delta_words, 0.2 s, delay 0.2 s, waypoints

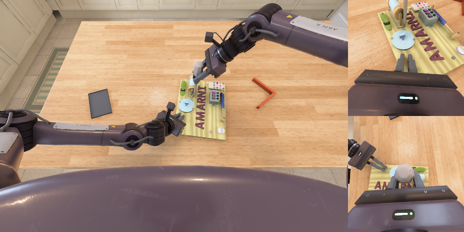R 90 486 442, -61 79 0, 0 0 100, 34. L 28 620 323, 44 64 63, 82 0 -58, 9. Base. Head 0 62. Camera 649, 0 88 47, 100 0 0

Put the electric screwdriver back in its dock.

R left 1 up 9 tipaway 0 close 34 L left 1 down 5 near 1 tipaway 0 open 1 B500500500 E500499
